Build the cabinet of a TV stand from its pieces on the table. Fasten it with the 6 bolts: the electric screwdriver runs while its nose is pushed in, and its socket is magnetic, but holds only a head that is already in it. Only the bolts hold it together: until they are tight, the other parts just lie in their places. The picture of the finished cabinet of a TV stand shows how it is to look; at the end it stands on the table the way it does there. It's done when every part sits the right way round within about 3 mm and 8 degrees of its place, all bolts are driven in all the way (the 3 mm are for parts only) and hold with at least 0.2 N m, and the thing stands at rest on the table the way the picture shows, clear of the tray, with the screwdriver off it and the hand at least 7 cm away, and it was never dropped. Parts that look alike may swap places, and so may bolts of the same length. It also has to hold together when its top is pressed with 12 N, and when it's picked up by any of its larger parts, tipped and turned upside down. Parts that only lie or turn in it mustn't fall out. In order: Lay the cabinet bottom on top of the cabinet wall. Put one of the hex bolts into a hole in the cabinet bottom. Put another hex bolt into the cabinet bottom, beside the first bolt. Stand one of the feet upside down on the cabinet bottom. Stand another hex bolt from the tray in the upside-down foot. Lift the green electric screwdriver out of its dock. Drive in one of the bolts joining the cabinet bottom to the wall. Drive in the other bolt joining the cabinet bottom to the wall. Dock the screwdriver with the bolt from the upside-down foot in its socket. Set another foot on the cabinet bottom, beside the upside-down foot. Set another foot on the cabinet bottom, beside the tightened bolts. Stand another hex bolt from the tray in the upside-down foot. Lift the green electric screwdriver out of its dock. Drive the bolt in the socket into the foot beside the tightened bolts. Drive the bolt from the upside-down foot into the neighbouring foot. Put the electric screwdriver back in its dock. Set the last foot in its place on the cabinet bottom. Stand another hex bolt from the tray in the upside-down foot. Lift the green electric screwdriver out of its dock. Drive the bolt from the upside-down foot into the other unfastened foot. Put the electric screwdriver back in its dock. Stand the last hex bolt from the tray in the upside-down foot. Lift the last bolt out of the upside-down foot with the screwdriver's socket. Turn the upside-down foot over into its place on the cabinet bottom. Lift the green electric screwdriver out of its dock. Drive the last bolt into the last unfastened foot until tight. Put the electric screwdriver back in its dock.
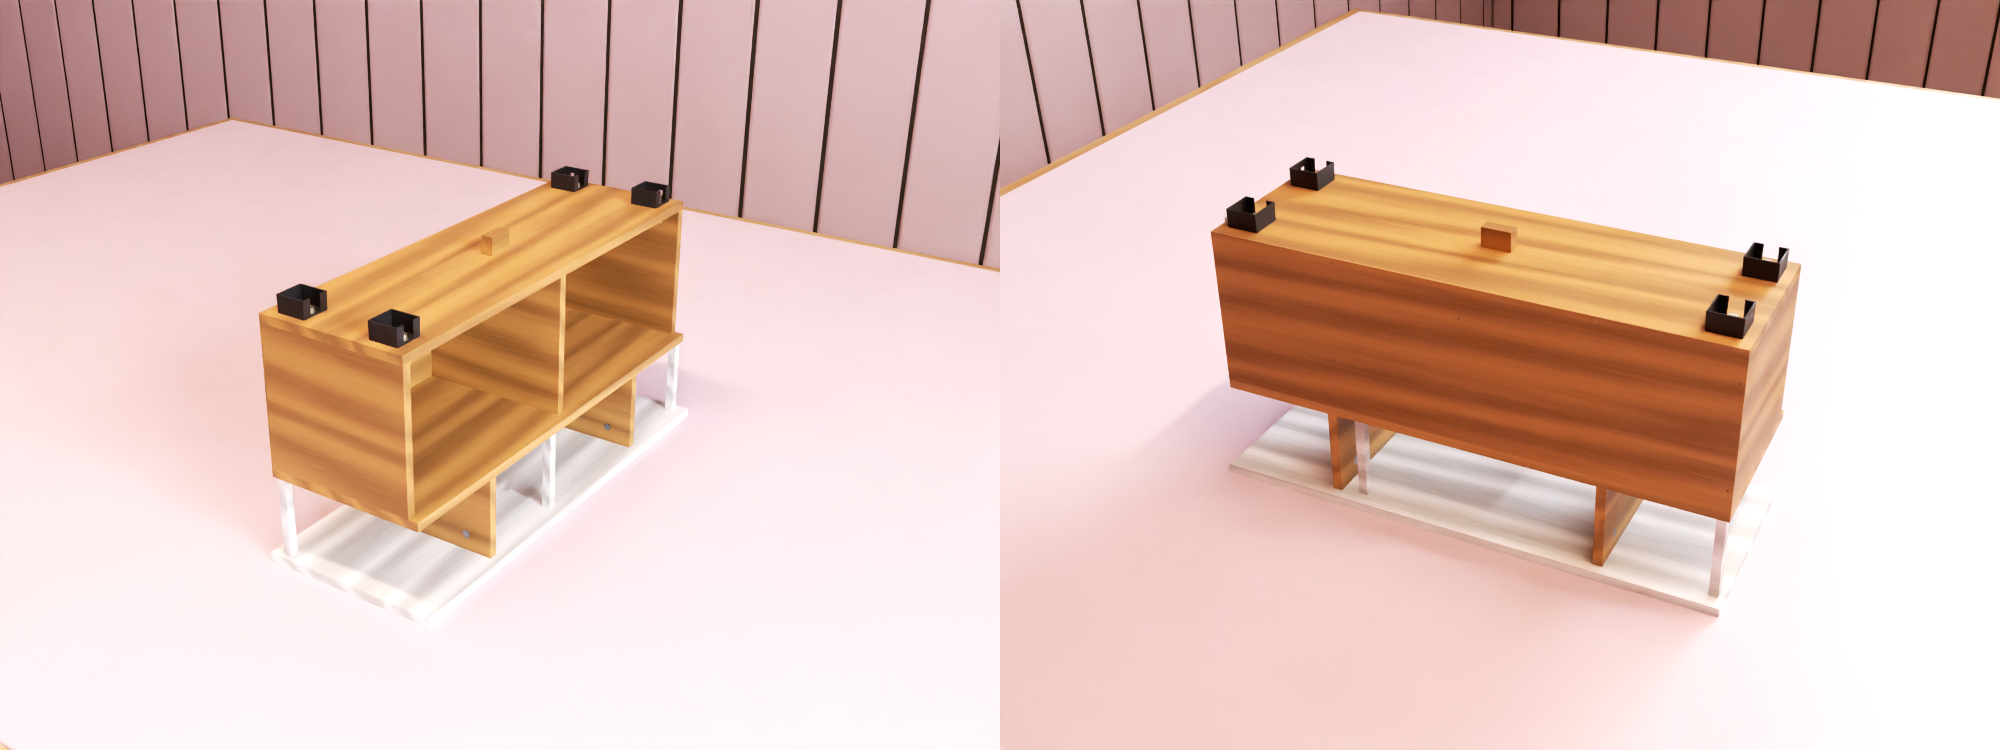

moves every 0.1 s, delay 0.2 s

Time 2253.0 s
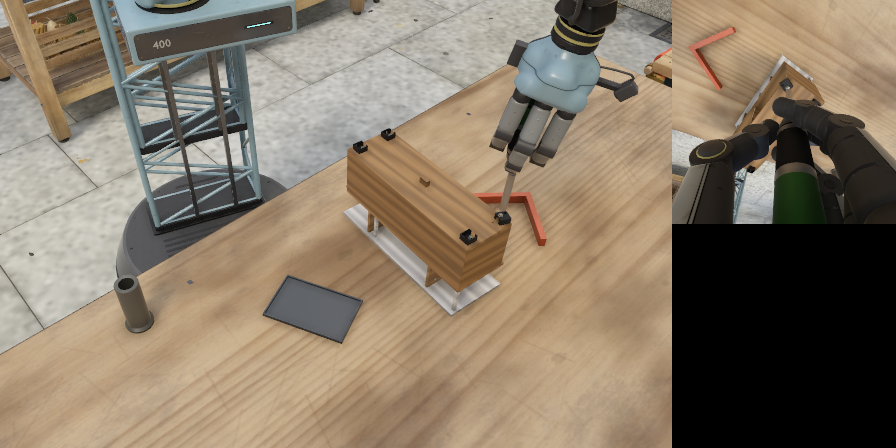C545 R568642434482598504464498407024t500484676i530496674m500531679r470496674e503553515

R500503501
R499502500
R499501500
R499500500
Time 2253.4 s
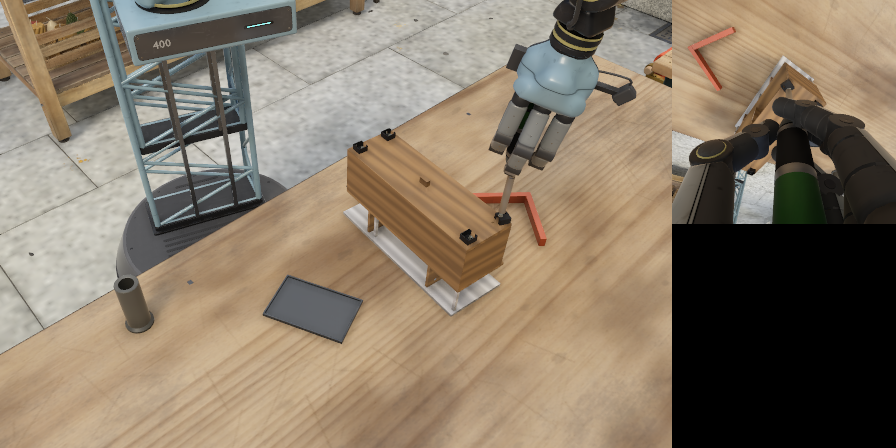C545 R568644434482598504464498407024t500484676i530496674m500531679r470496674e504553515

hold
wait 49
R500499500
R500500499
R500501499
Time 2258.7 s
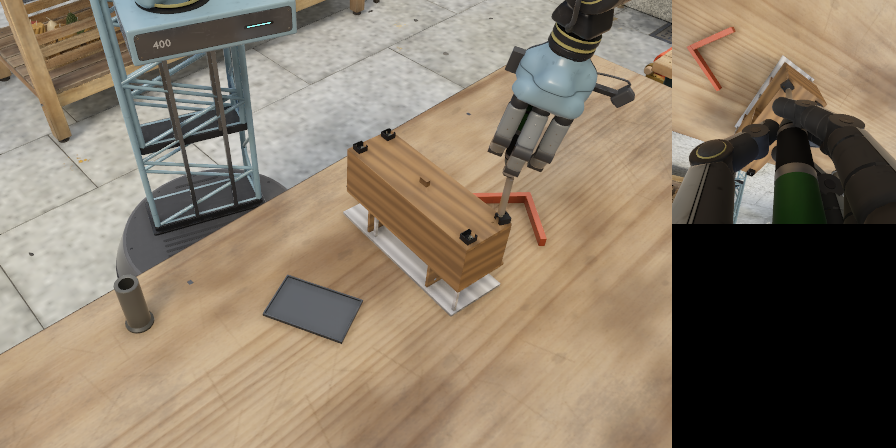C545 R568645434482598504464498407024t500484676i530496674m500531679r470496674e504553515

R500501500500499500500
R499501501500493500500
R498501501500485500500
R498501500500481500500
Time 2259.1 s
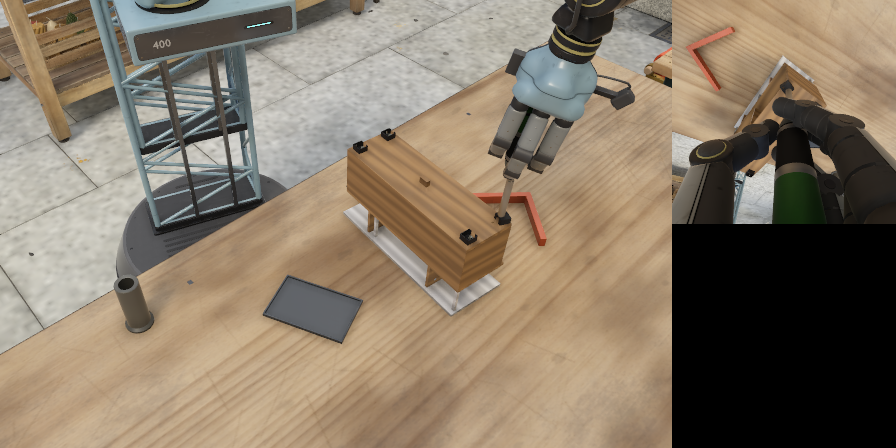C545 R568645434482598504467498406024t500484676i530496674m500531679r470496674e504554515

R498501500501481500500
R499500500501481500500
R498501500500481500500
R498501501500480500500
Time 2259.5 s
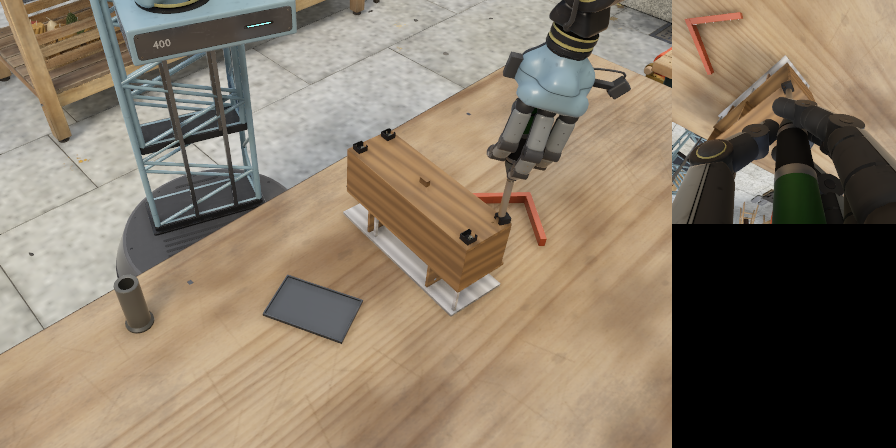C545 R568645434482598500494499400024t500484676i530496674m500531679r470496674e502551516

R498500500500481500500
R499500500500488500500
R500500500500495500500
hold
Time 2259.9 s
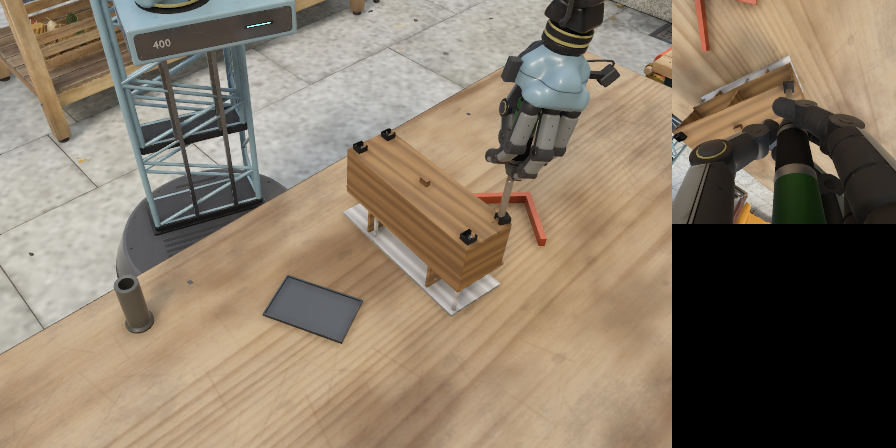C545 R567645434482598495518499402024t500484676i530496674m500531679r470496674e500548517

hold
hold
hold
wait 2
Re495499495
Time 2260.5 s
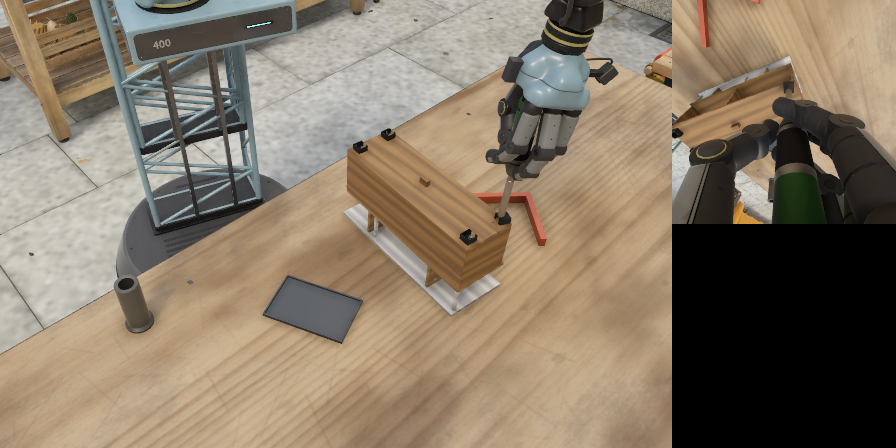C545 R567645434482598495519499402024t500484676i530496674m500531679r470496674e500548517

hold
hold
hold
R500500500
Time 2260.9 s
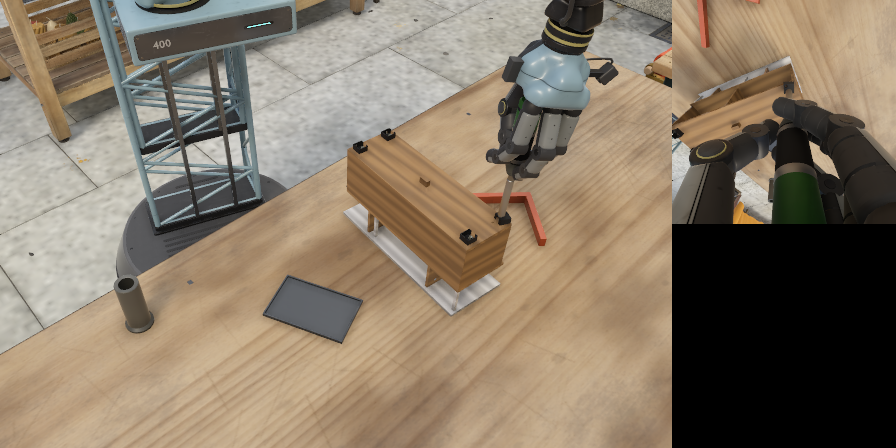C545 R567645434482598495519499402024t500484676i530496674m500531679r470496674e499548516

hold
hold
hold
hold
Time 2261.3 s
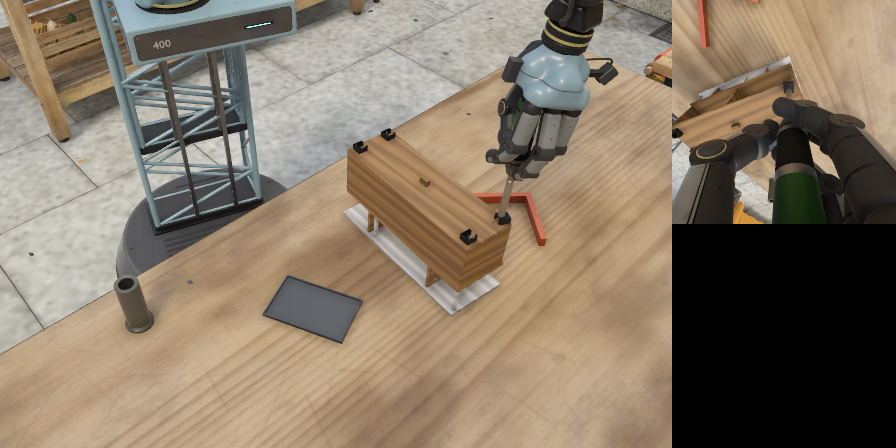C545 R567645434482598495519499402024t500484676i530496674m500531679r470496674e499548516

hold
hold
hold
hold
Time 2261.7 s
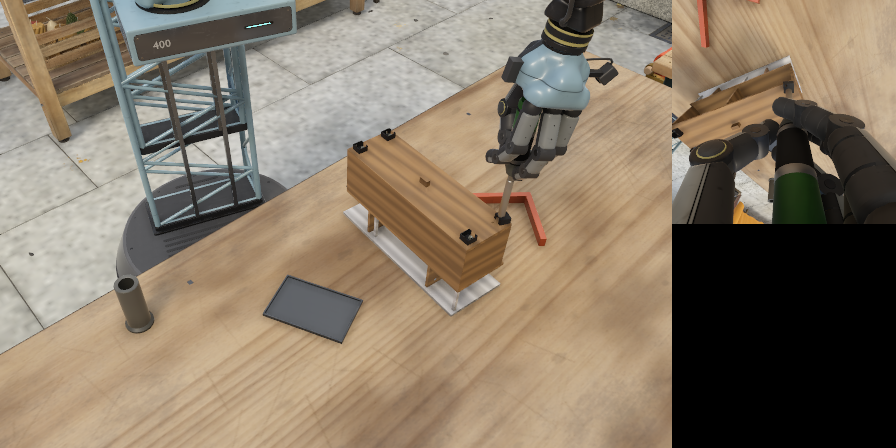C545 R567645434482598495519499402024t500484676i530496674m500531679r470496674e499548516

hold
hold
hold
hold
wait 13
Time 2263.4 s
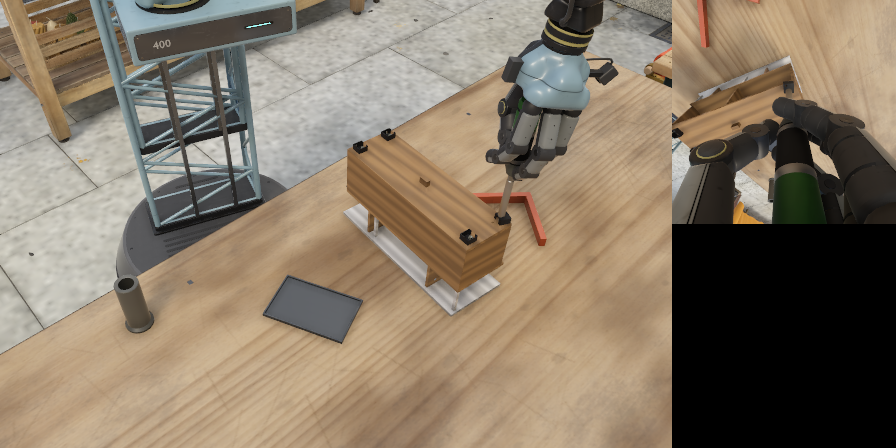C545 R567645434482598495519499402024t500484676i530496674m500531679r470496674e499548516

hold
hold
hold
hold
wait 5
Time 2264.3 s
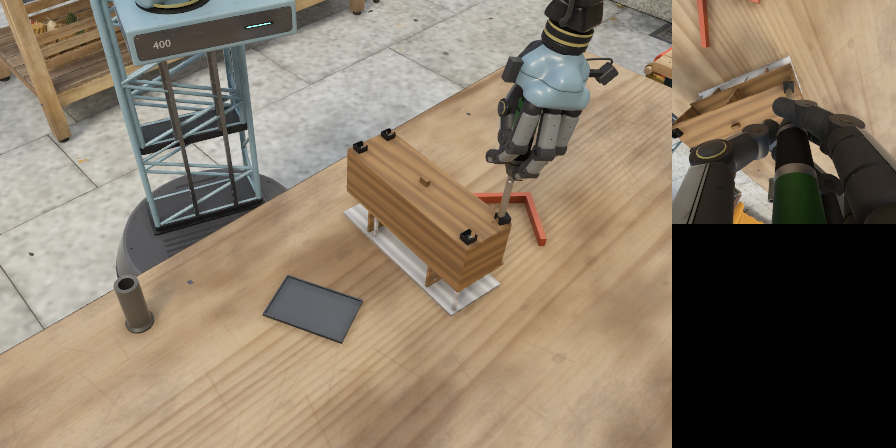C545 R567645434482598495519499402024t500484676i530496674m500531679r470496674e499548516

hold
hold
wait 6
R499500500500497500500
R499500500500489500500
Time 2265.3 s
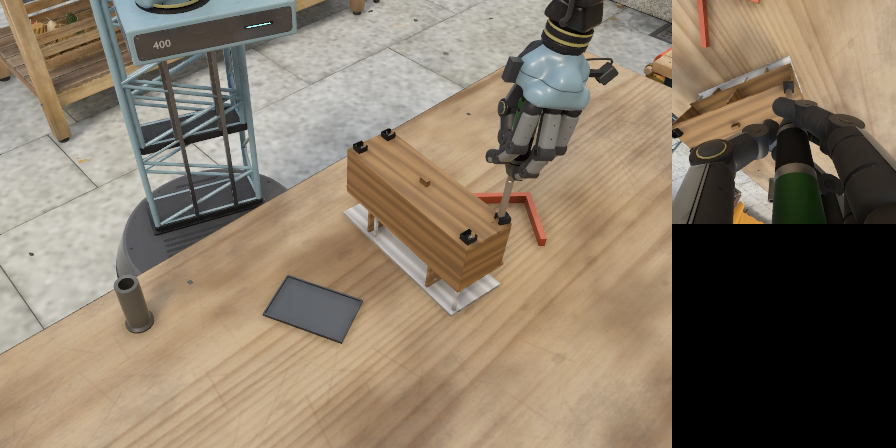C545 R567645434482598495519499402024t500484676i530496674m500531679r470496674e499548516

R498500500500483500500
R498501500500481500500
R498500499501481500500
R499500499501480500500
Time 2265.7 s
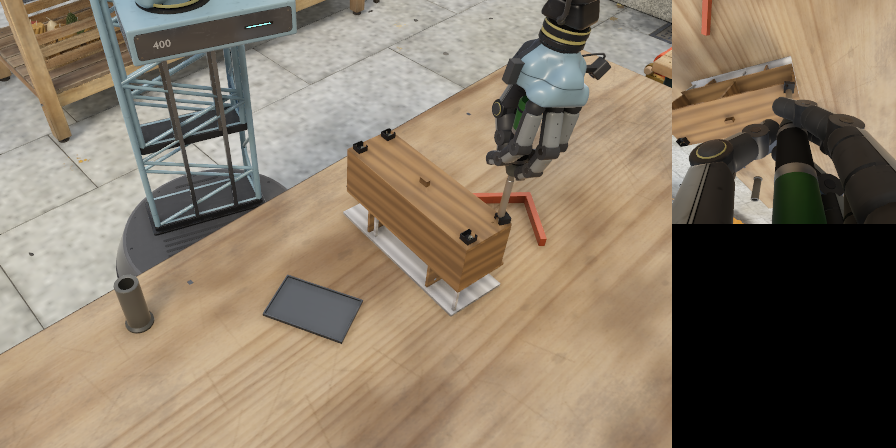C545 R567645434483598493535499406024t500484676i530496674m500531679r470496674e498546516

R498500499500480500500
R498500500500481500500
R498501500500485500500
R500500499500492500500
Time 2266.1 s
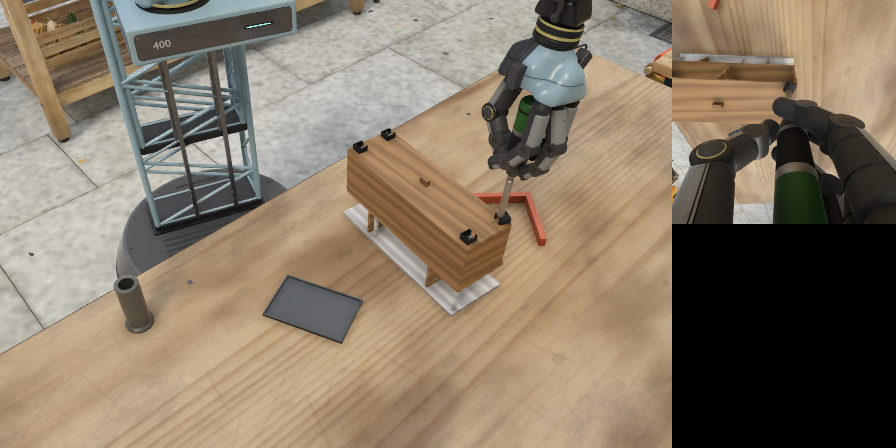C545 R566645434486598488563500422024t500484676i530496674m500531679r470496674e494542516

R500500500500497500500
hold
hold
hold
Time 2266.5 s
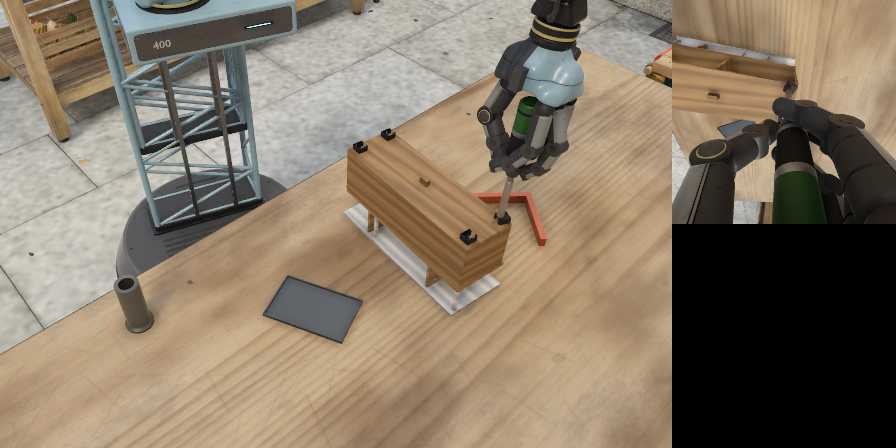C545 R566646433487598488568500427024t500484676i530496674m500531679r470496674e493542516

R500499500
hold
hold
Re496499495
hold
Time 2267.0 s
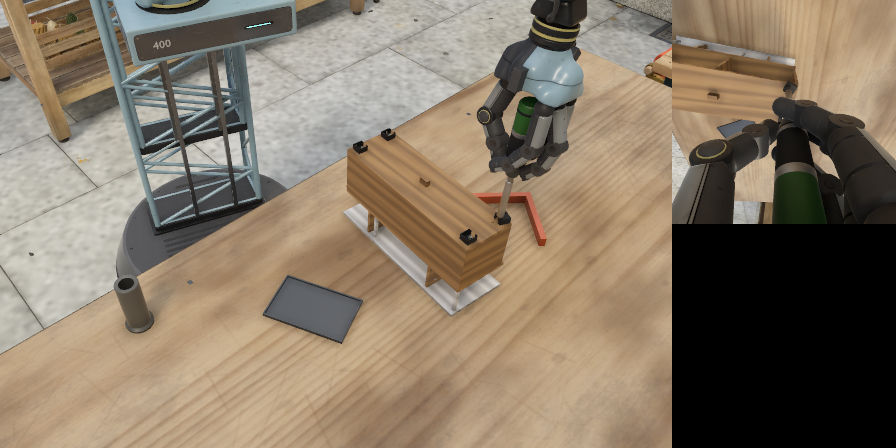C545 R566646433487598488568500427024t500484676i530496674m500531679r470496674e493542516

hold
hold
hold
hold
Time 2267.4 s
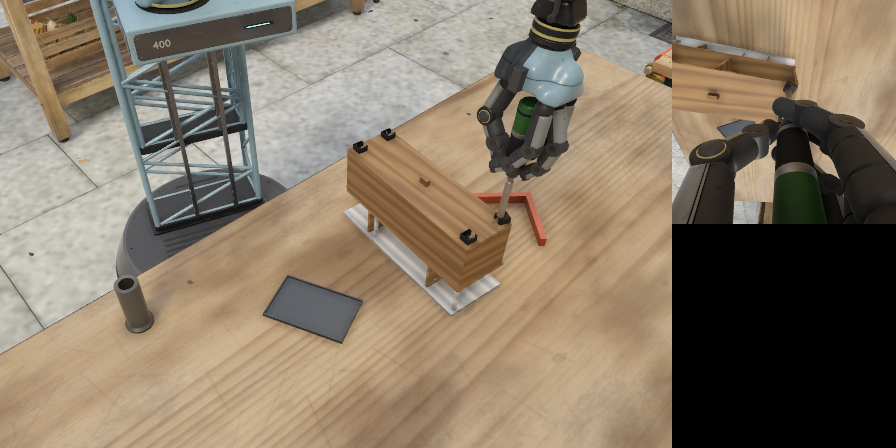C545 R566646433487598488568500427024t500484676i530496674m500531679r470496674e492541515

hold
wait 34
R499497500
R499496500
R499495500
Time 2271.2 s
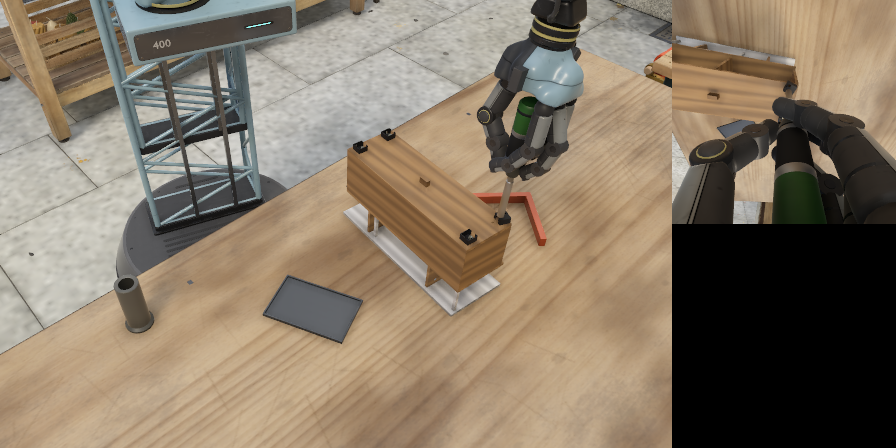C545 R566646433487598488568500427024t500484676i530496674m500531679r470496674e492541515

R500495500
R500495500
R500494501
R500494501
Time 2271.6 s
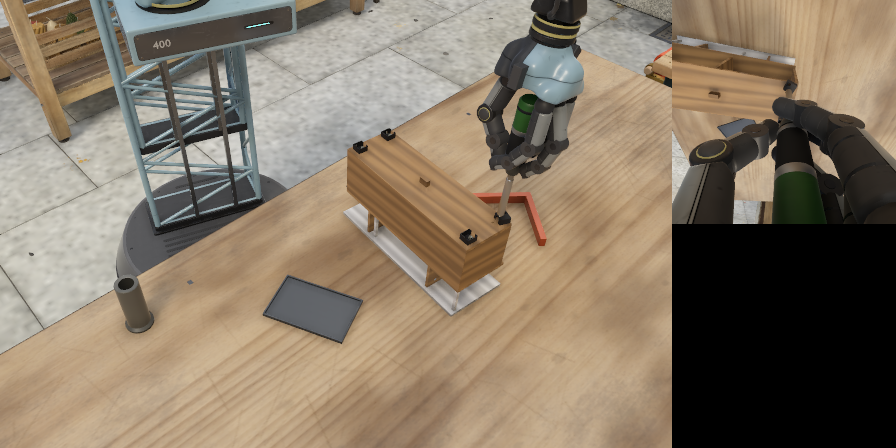C545 R566644433487598488568500427024t500484676i530496674m500531679r470496674e492541515

R500494500
R499495499
R499495499
R500495500
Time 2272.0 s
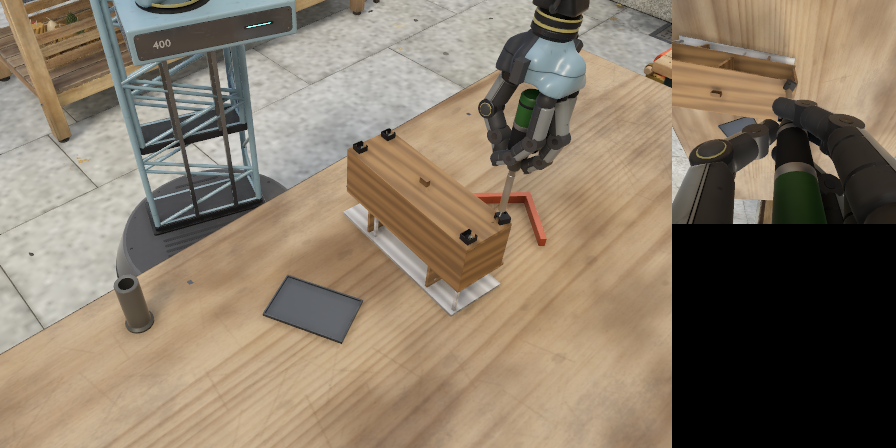C545 R566642433487598488568500427024t500484676i530496674m500531679r470496674e491540515

R500496501
R500496501
hold
hold
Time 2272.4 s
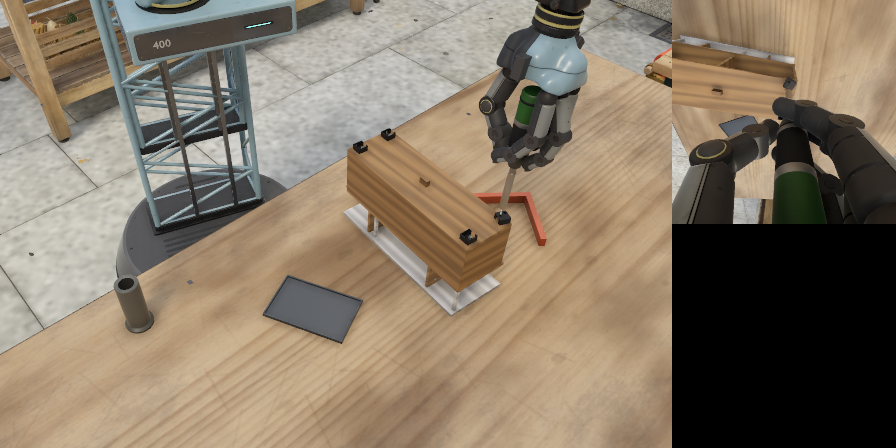C545 R566641433487598488568500427024t500484676i530496674m500531679r470496674e491540515

R500499500
hold
hold
hold
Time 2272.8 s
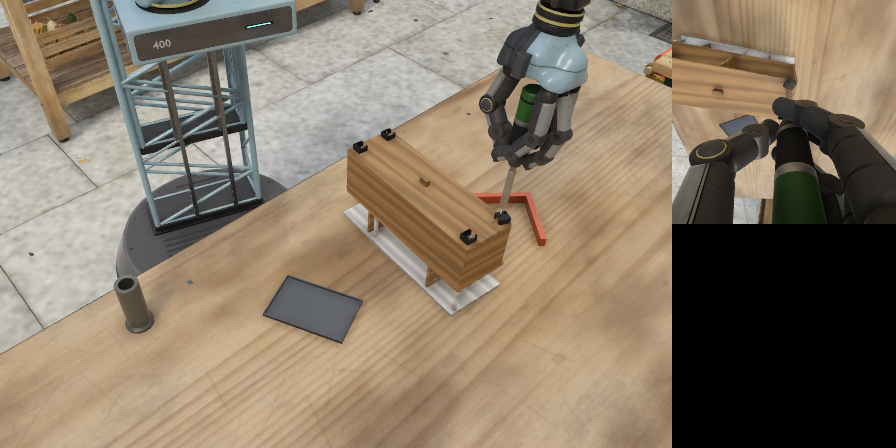C545 R566641433487598488568500427024t500484676i530496674m500531679r470496674e491540515

hold
hold
hold
hold
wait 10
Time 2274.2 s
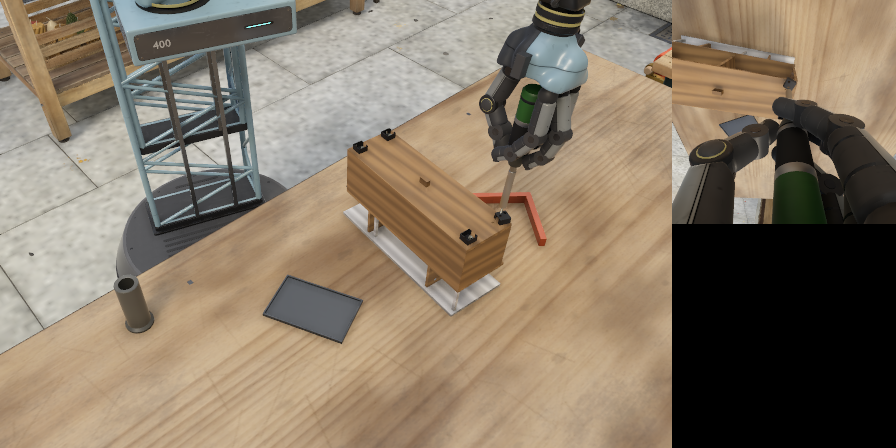C545 R566641433487598488568500427024t500484676i530496674m500531679r470496674e491540515

hold
hold
hold
hold
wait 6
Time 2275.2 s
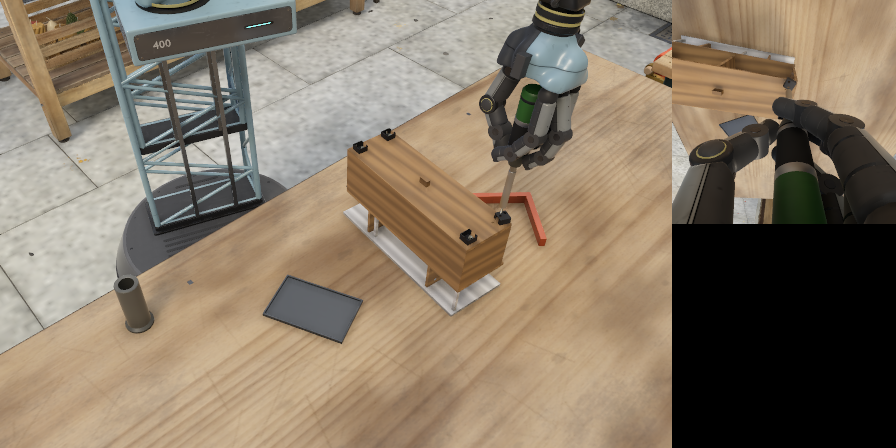C545 R566641433487598488568500427024t500484676i530496674m500531679r470496674e491540515

hold
hold
hold
hold
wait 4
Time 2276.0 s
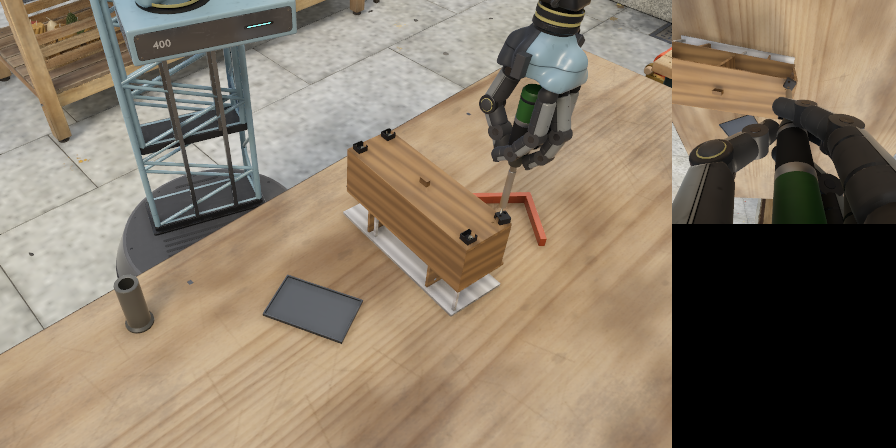C545 R566641433487598488568500427024t500484676i530496674m500531679r470496674e491540515

hold
hold
hold
hold
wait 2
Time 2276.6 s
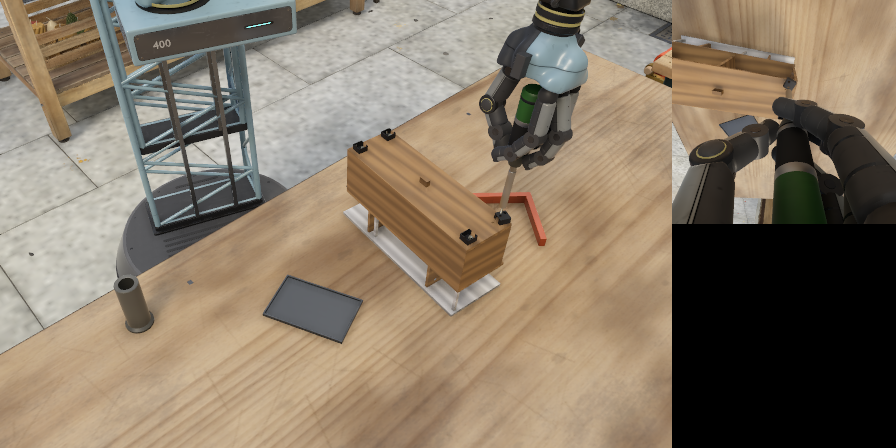C545 R566641433487598488568500427024t500484676i530496674m500531679r470496674e491540515

hold
hold
hold
hold
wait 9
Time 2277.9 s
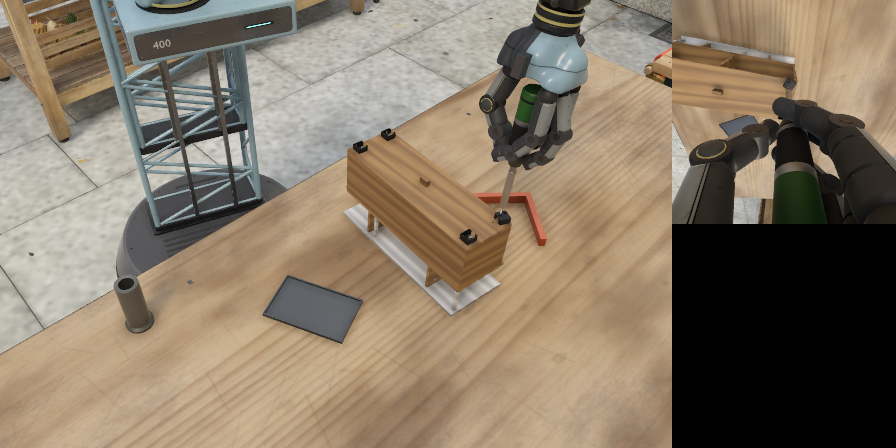C545 R566641433487598488568500427024t500484676i530496674m500531679r470496674e491540515

hold
hold
hold
hold
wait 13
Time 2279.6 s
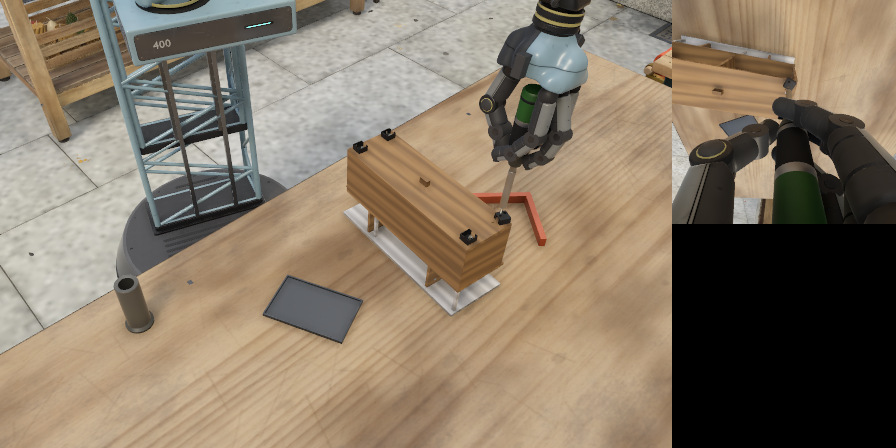C545 R566641433487598488568500427024t500484676i530496674m500531679r470496674e491540515

hold
hold
hold
hold
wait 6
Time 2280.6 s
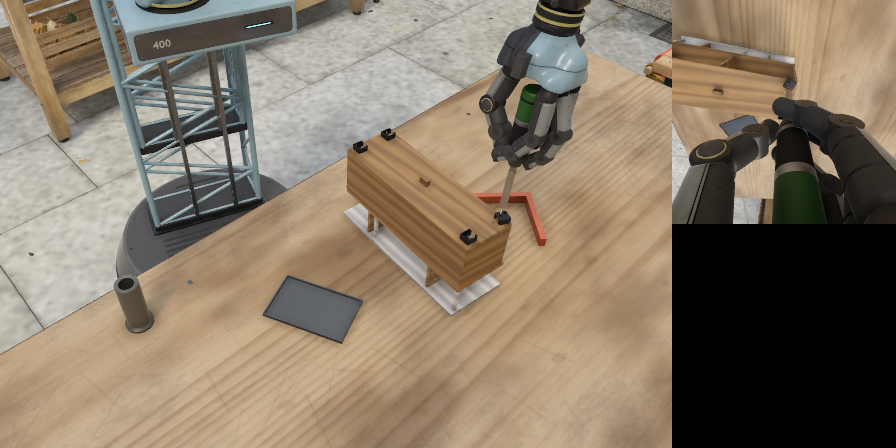C545 R566641433487598488568500427024t500484676i530496674m500531679r470496674e491540515

hold
hold
hold
hold
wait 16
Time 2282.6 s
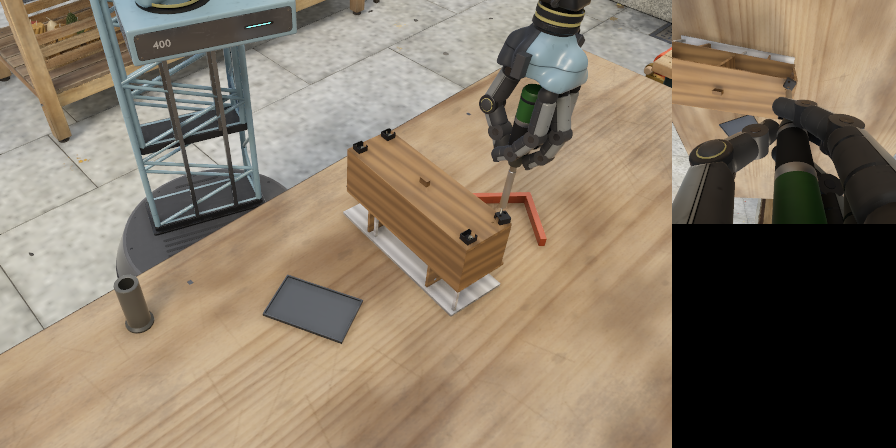C545 R566641433487598488568500427024t500484676i530496674m500531679r470496674e491540515

hold
hold
hold
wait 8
R498496500
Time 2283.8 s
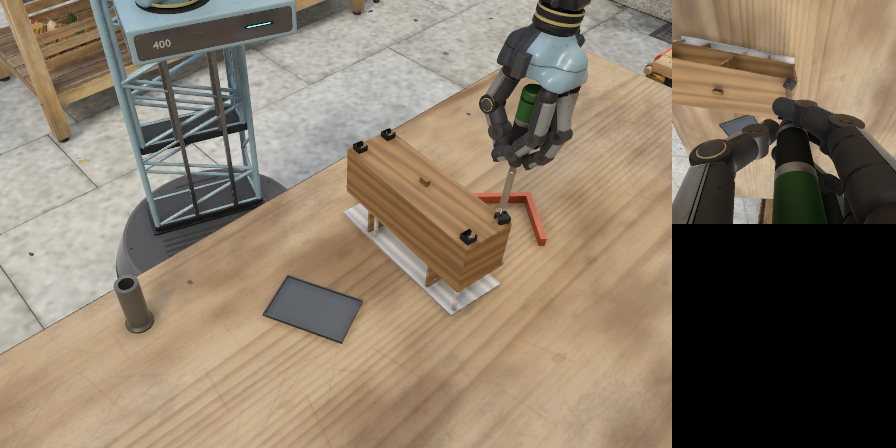C545 R566641433487598488568500427024t500484676i530496674m500531679r470496674e491540515

R495493500
R485493498
R473497497
R461500495500501499500
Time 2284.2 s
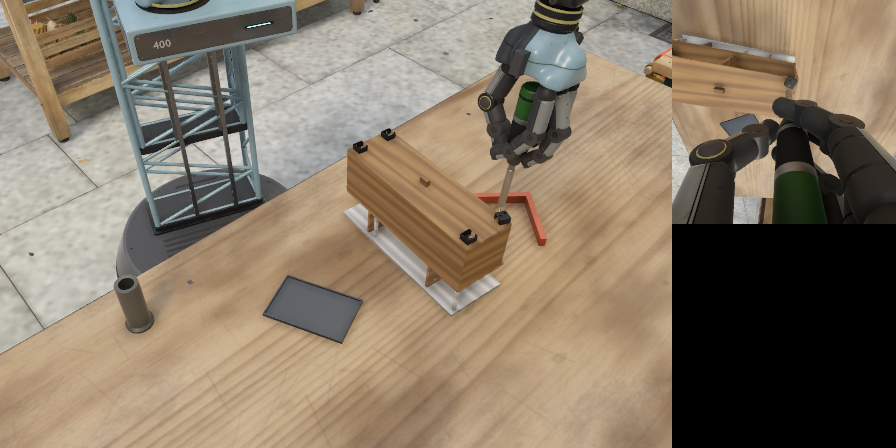C545 R564639433487598487568500427024t500484676i530496674m500531679r470496674e490538516

R453502495
R450502493501502500500
R450502493501502500500
R452503492500502500500
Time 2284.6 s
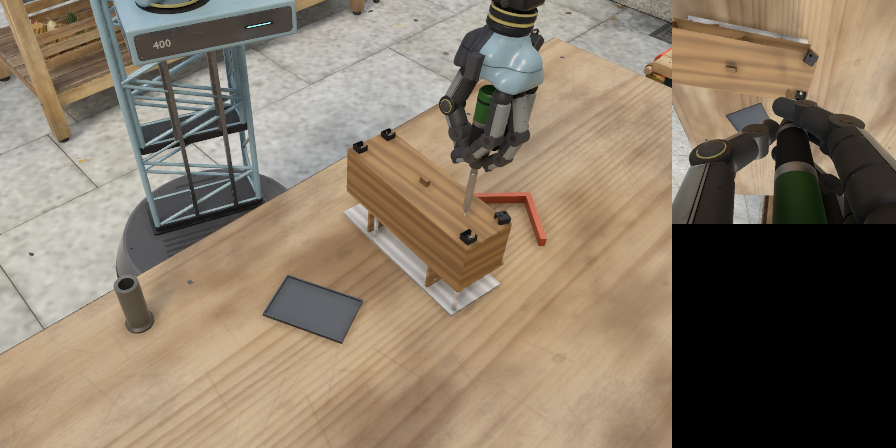C545 R548640431488598487568499426024t500484676i530496674m500531679r470496674e482532517

R451503493500502500500
R450503492500503500500
R450503491500503500500
R450503492500503500500
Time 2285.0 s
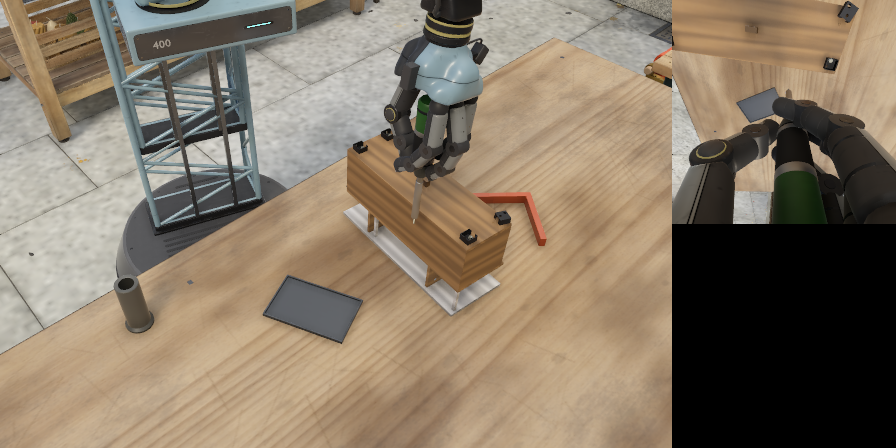C545 R526642428488599488565499424024t500484676i530496674m500531679r470496674e470523518

R451503494
R451503494501502500500
R450502494501503500500
R449502493500503500500
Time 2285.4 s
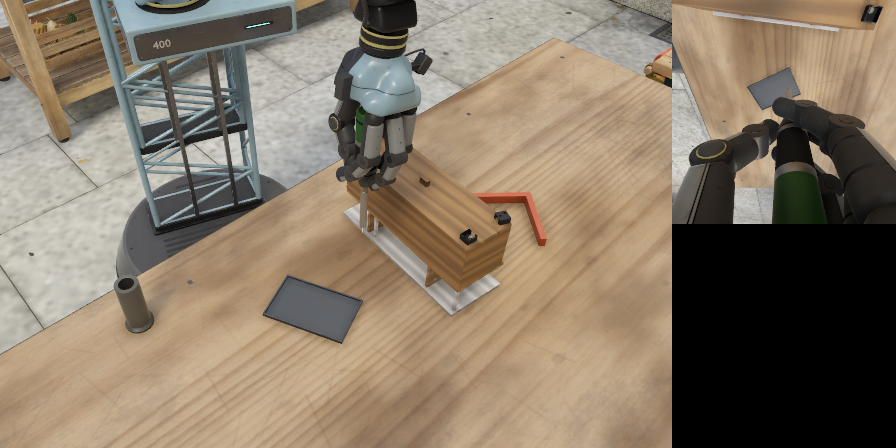C545 R505644425488599489562499422024t500484676i530496674m500531679r470496674e461519518

R449502493500502500500
R449503493500502500500
R450503493500503500500
R451503494500503500500
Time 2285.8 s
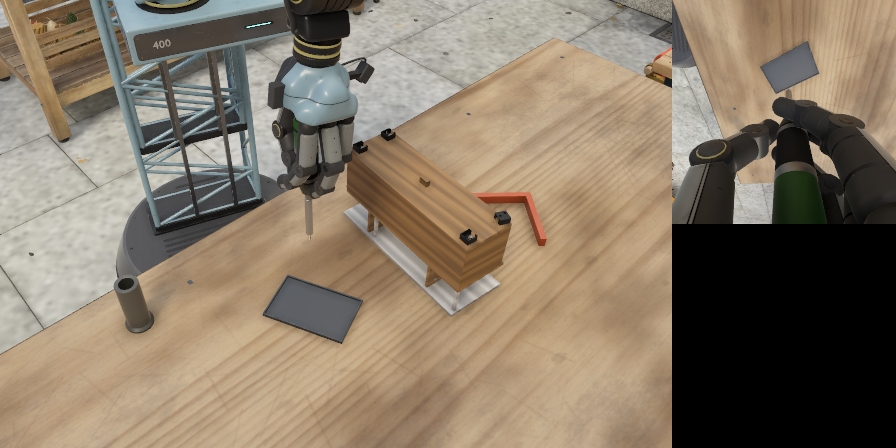C545 R487645423488599490560499420024t500484676i530496674m500531679r470496674e454516518

R451503494500503500500
R450504493
R450504493500502500500
R451503494500503500500
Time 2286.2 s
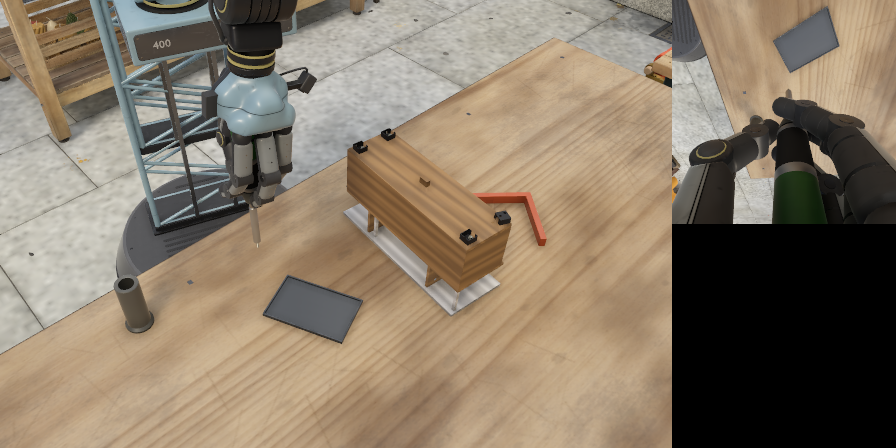C545 R464648420488599490557499418024t500484676i530496674m500531679r470496674e445513517

R451503494500503500500
R451502493500502500500
R451502493500502500500
R452503493500502500500
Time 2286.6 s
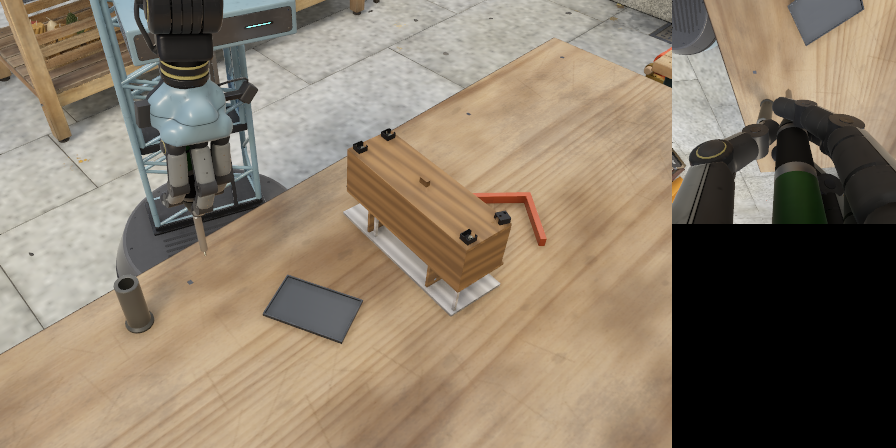C545 R444649417488599491554499416024t500484676i530496674m500531679r470496674e438513516

R452504494500502500500
R454506494e489502491
R457508495
R470511496
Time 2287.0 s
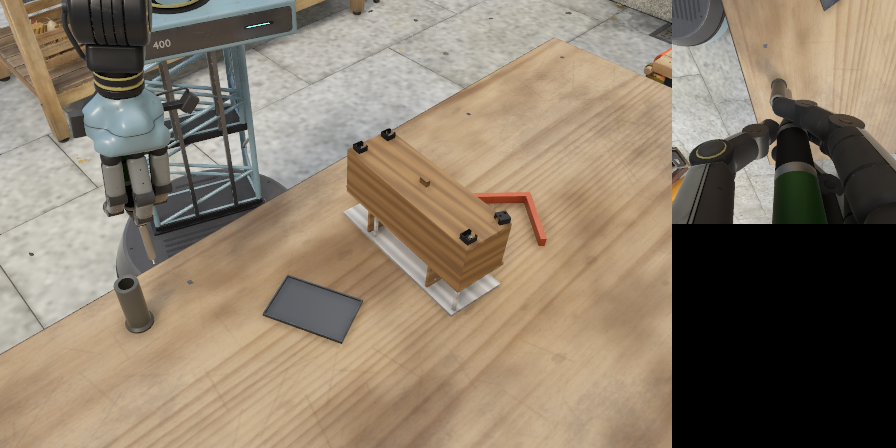C545 R427651415488599491552499414024t500484676i530496674m500531679r470496674e432513514

R484512497
R495512499
R499512500
R499509501
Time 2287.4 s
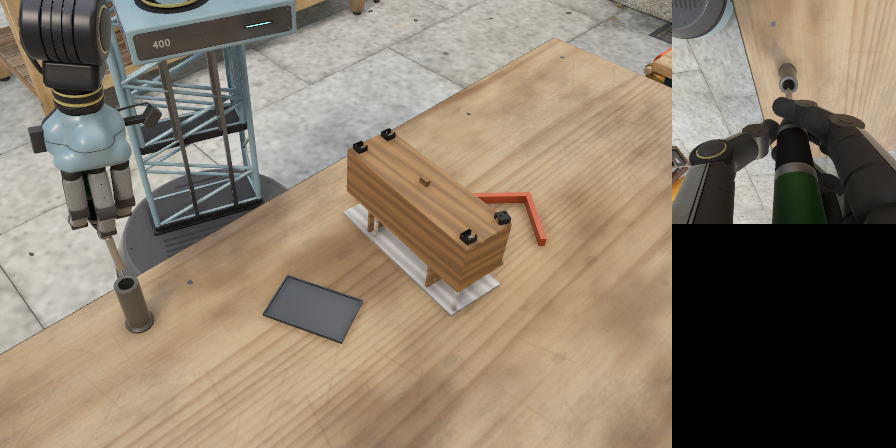C545 R416657413488599492552499414024t500484676i530496674m500531679r470496674e429515509

hold
hold
hold
hold
